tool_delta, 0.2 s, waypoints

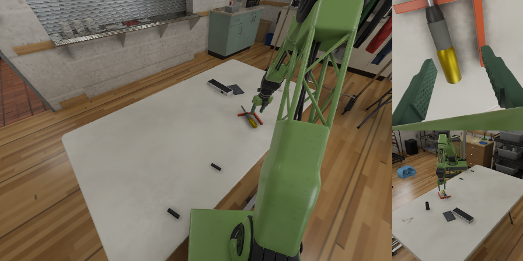R 409 664 766, -2 100 7, 96 0 28, 60. Base. Head 2 48. Camera 747, 0 74 67, 100 0 0

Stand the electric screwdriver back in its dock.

R501500501500500500500 B481519488
